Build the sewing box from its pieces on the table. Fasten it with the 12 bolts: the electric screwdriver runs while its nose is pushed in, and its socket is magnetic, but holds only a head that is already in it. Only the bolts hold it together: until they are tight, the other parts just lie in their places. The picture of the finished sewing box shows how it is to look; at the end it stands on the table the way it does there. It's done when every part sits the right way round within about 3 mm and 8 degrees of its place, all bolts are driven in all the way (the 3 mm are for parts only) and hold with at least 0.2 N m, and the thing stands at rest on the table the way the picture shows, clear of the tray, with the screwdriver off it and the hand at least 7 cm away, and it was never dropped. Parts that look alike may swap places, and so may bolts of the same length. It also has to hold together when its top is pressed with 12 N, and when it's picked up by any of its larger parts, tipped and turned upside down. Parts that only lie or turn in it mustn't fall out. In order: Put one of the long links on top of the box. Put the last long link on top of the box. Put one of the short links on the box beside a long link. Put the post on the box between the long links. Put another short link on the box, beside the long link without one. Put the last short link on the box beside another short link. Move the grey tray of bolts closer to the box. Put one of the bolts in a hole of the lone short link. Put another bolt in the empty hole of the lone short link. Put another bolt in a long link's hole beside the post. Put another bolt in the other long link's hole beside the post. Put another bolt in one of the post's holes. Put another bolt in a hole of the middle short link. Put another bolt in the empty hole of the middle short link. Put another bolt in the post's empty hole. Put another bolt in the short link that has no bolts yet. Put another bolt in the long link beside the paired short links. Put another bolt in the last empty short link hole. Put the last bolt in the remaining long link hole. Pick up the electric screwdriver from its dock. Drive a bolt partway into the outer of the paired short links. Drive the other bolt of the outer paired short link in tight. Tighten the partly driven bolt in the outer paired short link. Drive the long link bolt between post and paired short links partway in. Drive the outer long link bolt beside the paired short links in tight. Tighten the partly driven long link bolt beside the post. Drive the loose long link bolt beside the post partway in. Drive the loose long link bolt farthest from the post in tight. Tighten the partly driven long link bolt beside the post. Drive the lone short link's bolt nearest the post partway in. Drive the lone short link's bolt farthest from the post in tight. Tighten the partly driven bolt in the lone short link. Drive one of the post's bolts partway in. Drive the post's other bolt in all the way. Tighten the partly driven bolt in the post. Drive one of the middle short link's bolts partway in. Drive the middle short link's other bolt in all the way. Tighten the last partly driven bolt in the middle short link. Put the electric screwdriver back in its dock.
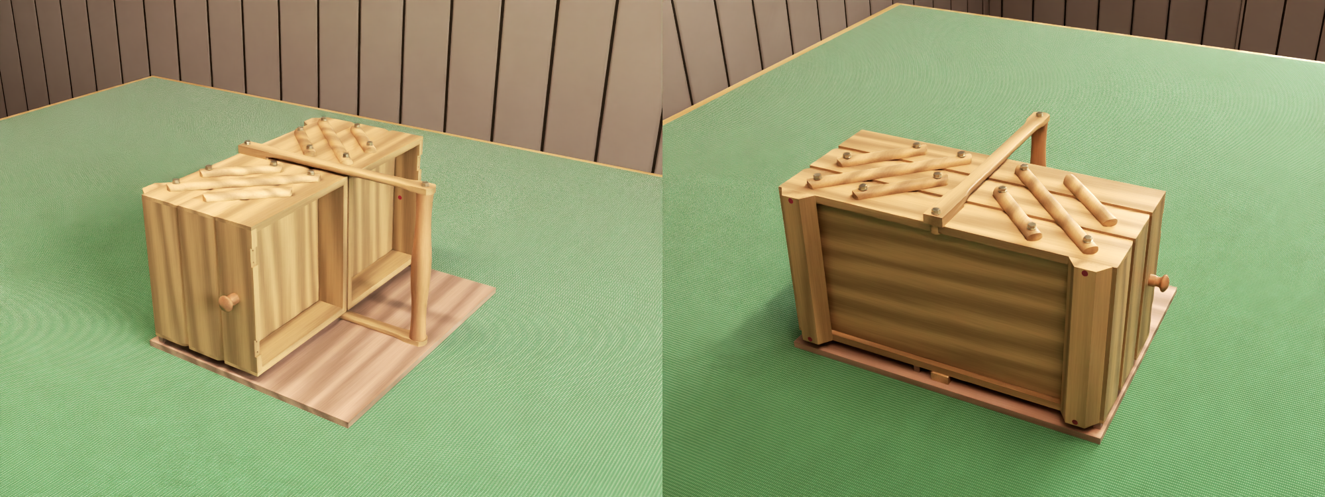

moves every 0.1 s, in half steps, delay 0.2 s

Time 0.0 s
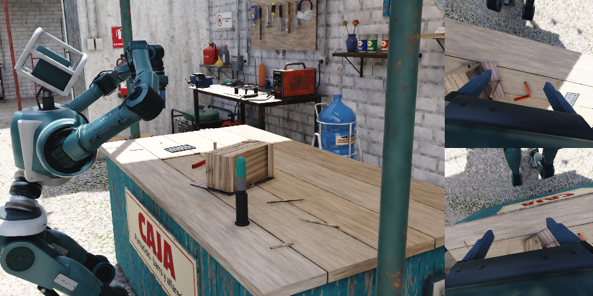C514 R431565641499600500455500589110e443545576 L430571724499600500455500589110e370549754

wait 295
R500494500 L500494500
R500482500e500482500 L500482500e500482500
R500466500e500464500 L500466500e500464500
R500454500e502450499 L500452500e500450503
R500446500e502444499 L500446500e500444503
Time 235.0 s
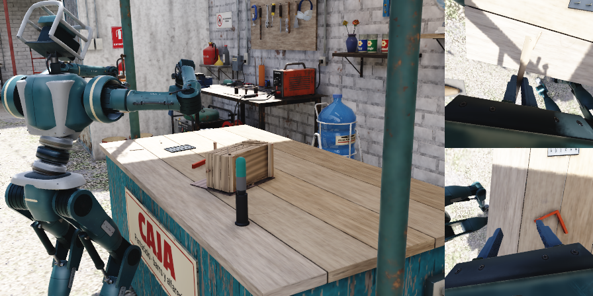C514 R449584746476594525573500569070e466559664 L359598860501600501542500409011e308537805

B491488428
B492489433
B493490442
B494492455
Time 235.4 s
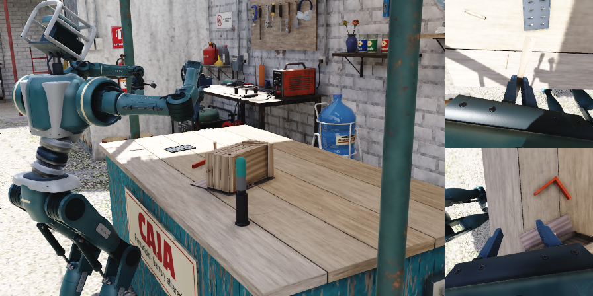C514 R460584715482594530585500552070e459559632 L395598845501600501522500402011e334537803

L498500501 B496495470
B498498485
B500498490
B500496480
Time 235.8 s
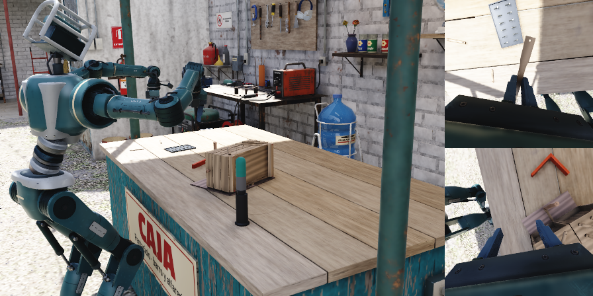C514 R462584700485594531590500544070e454559617 L410598836501600501512501401011e345537800

R502500499 B499492463
B498489448
B497486437
B497485430
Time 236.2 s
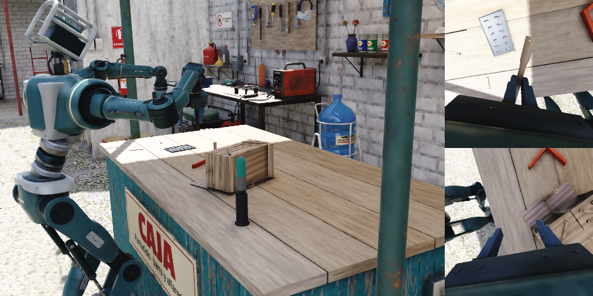C514 R465584687488594532594500535070e449559605 L425598826501600500503500400011e357537796

B497485427
B497486430
B497487435
B498489446
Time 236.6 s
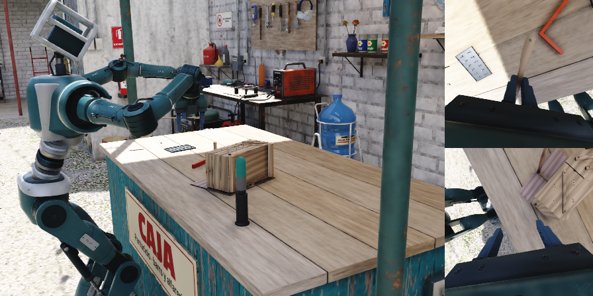C514 R465584655495594534599500515070e432559578 L456598800501600500482500402011e383537784

B499491459
B499495475
B500498488
B501498488
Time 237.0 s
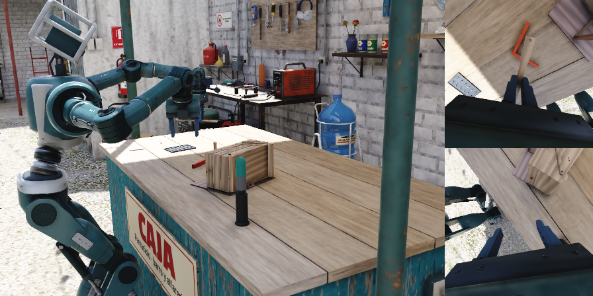C514 R462584636499594535600500502070e420559564 L471598781501600500470500405011e397537775

B502495476
B502492459
B503489445
B503486434
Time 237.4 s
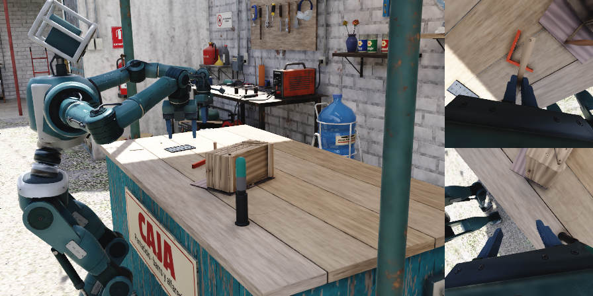C514 R460584627501594534600500496070e414559557 L479598771501600499464500407011e404537770

B503485428
B503485427
B504486430
B503488437
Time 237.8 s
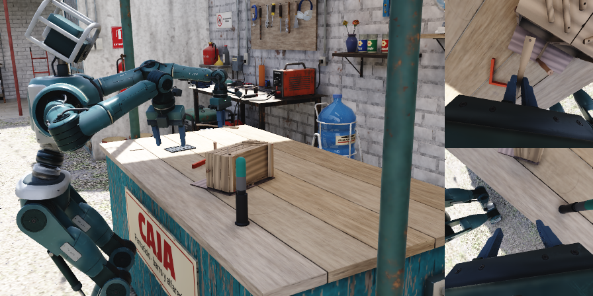C514 R451584599508594534597500476070e391559540 L498598736501600500446500416011e425537750

B503490448
B502492461
B501495477
hold
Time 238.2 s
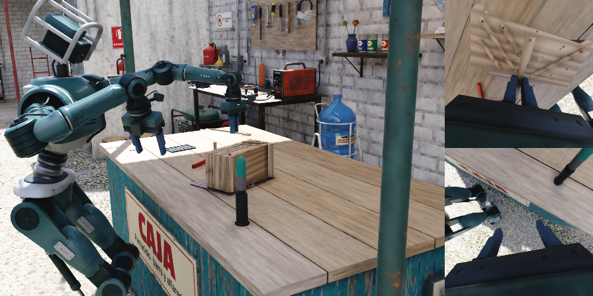C514 R440584579514594532592500461070e372559531 L508598707501600500433500425011e438537732

hold
hold
hold
hold
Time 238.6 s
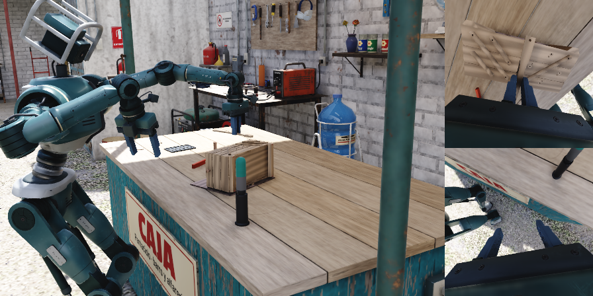C514 R439584577514594532591500459070e370559530 L509598705501600499432500426011e439537731

hold
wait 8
L502504499
L502514496
L503522492500502500500
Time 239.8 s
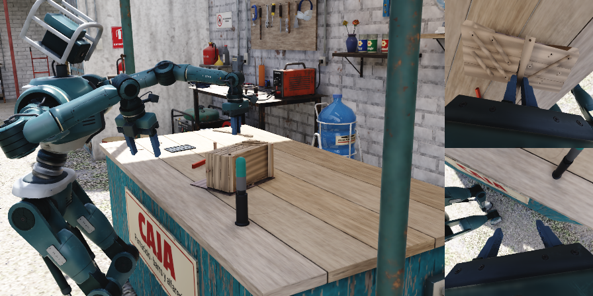C514 R439584577514594532591500459070e370559530 L509598704501600499432500426011e439537731

L503524492e505522496
L503520492500502500500
hold
hold
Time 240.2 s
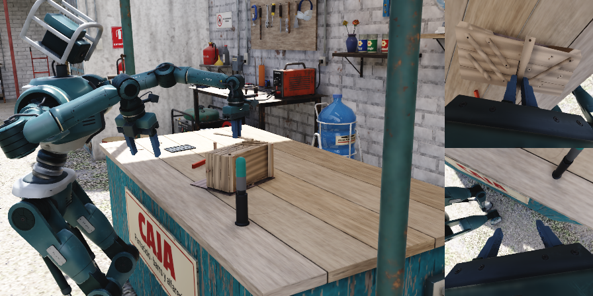C514 R439584577514594531591500459070e370559530 L510603703501600499432500427011e440541729

hold
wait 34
L500502500
L498508504
L497516508500498500500
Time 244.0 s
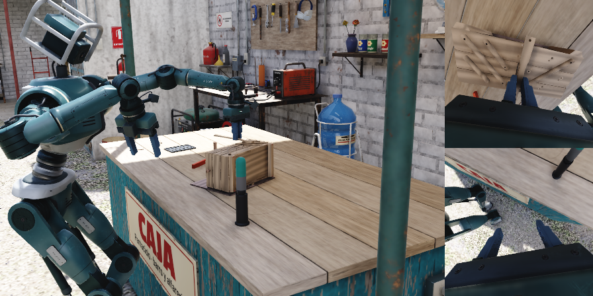C514 R439584577514594532591500459070e370559530 L510603702501600499431500427011e440541729

L496524514
L498528515500496500500
L499524511
L500516506
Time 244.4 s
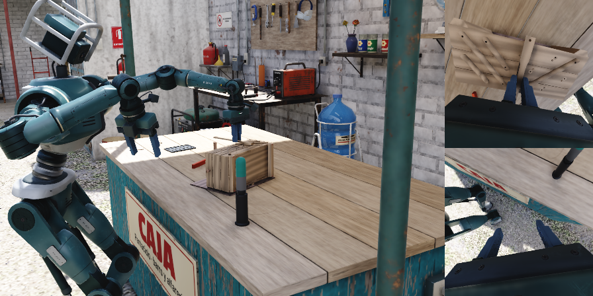C514 R439584577514594532591500459070e370559530 L509607704501600499432500427011e440542732

L498510501
L498506501
L500506500
L500506500
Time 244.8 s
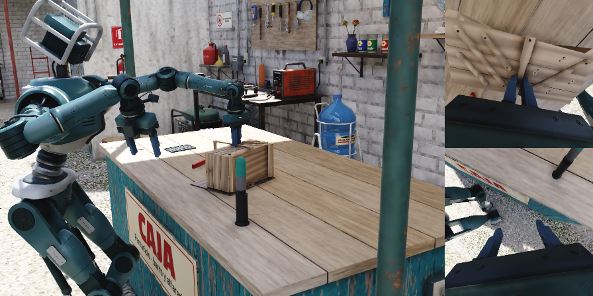C514 R439584577514594532591500459070e370559530 L509610705501600499433500426011e440543733

L502506499
L500508500
hold
hold
hold
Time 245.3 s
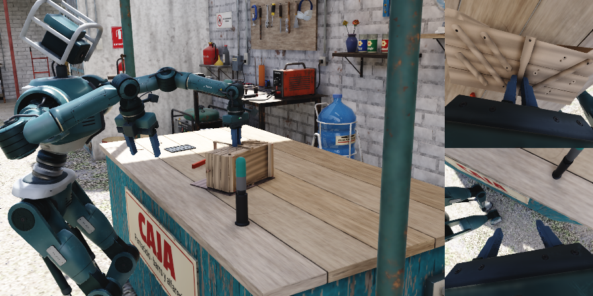C514 R439584577514594532591500459070e370559530 L509611705501600500433501426011e440544732

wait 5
L500506500
L500504500500500500515
L500504500500500500508
hold
hold
L500498500
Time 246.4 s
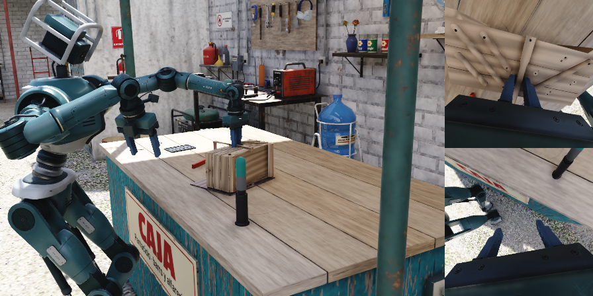C514 R439584577514594532591500459070e370559530 L509611706501600500433501426019e440544732

L502492499
L503482497500500500509
L506474495
L511470491500500500519
L514468485
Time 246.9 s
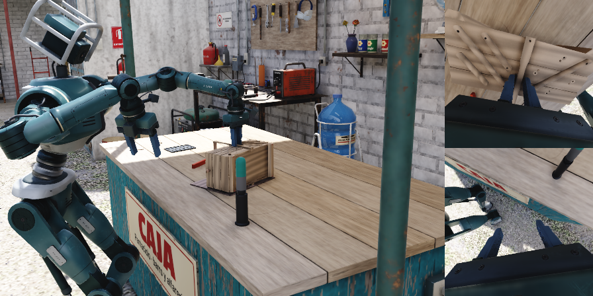C514 R439584577514594532591500459070e370559530 L509609705501600500433500426025e440543731

L515470484500500500508
L512476487
L508482491
hold
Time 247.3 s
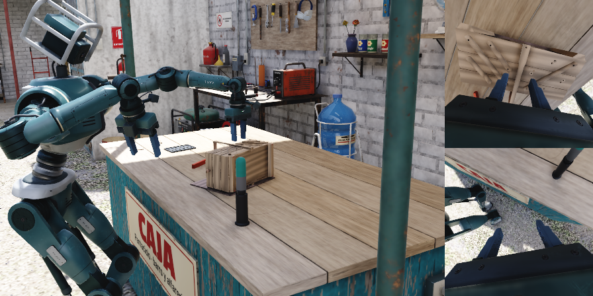C514 R439584577514594531591500459070e370559530 L512602703501600500433500426045e441543725

hold
hold
hold
hold
hold
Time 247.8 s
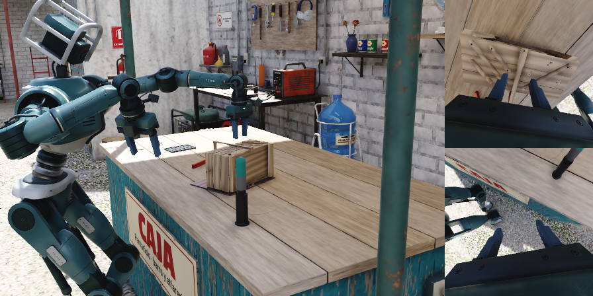C514 R439584577514594532591500459070e370559530 L513601702501600500433500426045e441543723

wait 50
L498500504
L492500512500498500500
L481500524500496500505
L464500544500492500500
L450500562500488500504
L438502575498486501500
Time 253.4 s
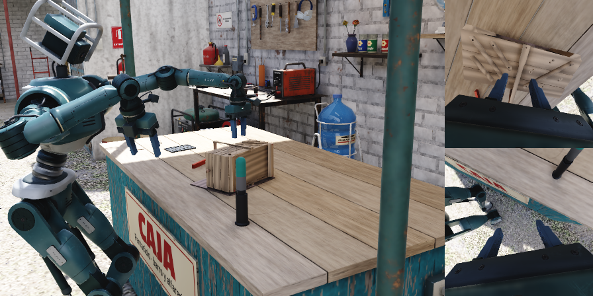C514 R439584577514594532591500459070e370559530 L510601705501600500434501425045e439539733

L432504580498486501505
L431506582500486500500
L429508580500486500500e442498601
L428508582498486501500
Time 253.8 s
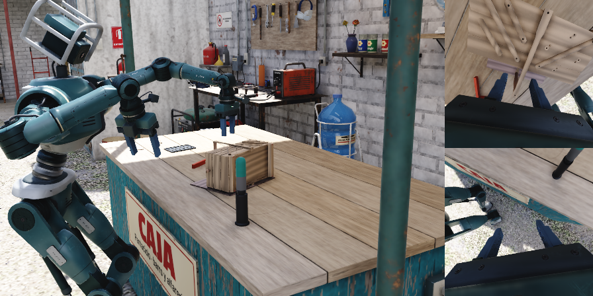C514 R439584577514594532591500459070e370559530 L497601721501600500442500418050e429532756

L431506582498486501503e436522591
L432506580501486502500
L434506579501486502500
L432504580500486503500e427534569
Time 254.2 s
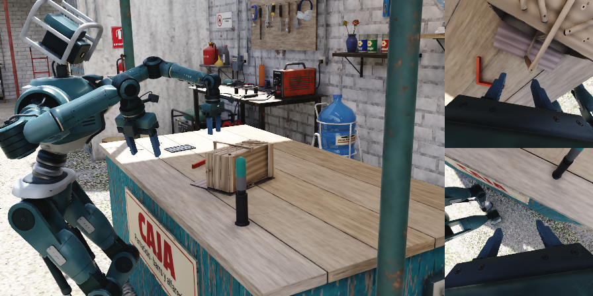C514 R439584577514594532591500459070e370559530 L483603738502600499451500413053e416536775

L430504585500486503504
L430504585501484502500
L431502582500484500500
L428498579500486500500
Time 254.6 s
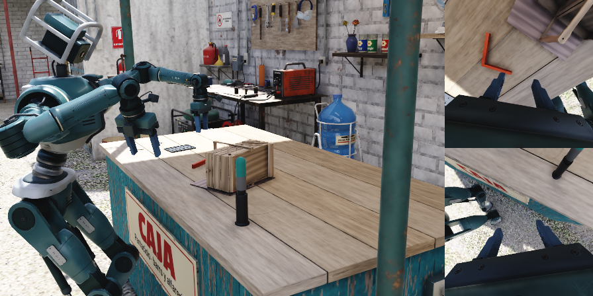C514 R439584577514594532591500459070e370559530 L469604755501600500460500408057e399543789

L430498577501486502503
L430498577501486502500
L429500580501486502500
L429500580500486500500
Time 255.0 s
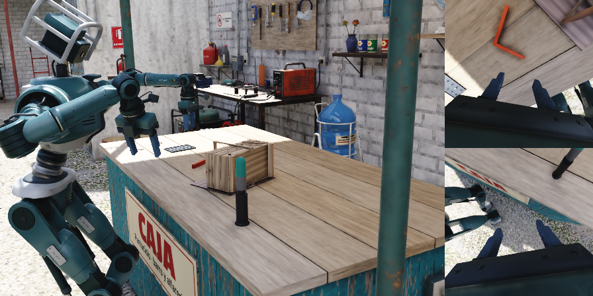C514 R439584577514594532591500459070e370559530 L454603772501600500471500404060e381552797

L431500582498486501503
L432500580500486503500e435556498
L431500579501486502500
L431500579501484502500e438534493
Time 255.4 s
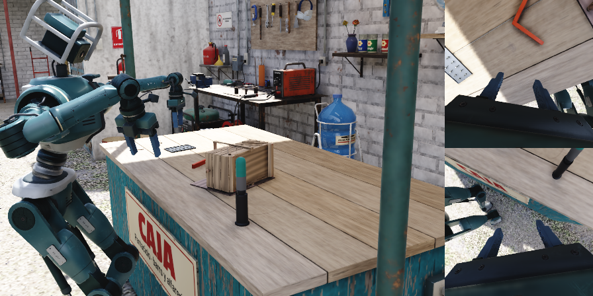C514 R439584577514594532591500459070e370559530 L439603789502600499480500402063e364564798

L431502582501484502503e438508493
L431510582501486502500e440492492
L433516582500486500500e444488491
L433522582500486500500e448482489
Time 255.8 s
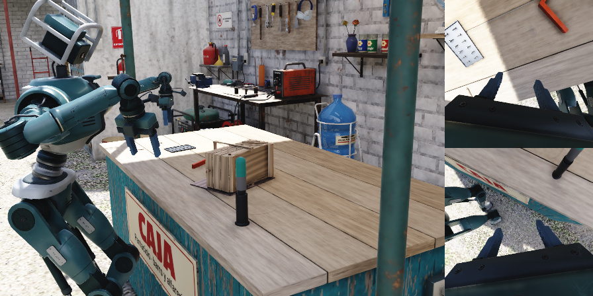C514 R439584577514594532591500459070e370559530 L425604806501600500492500400066e351568796

L435528578501486502503
L437534574503486500500
L437542571500486500500
L437546571500488500500
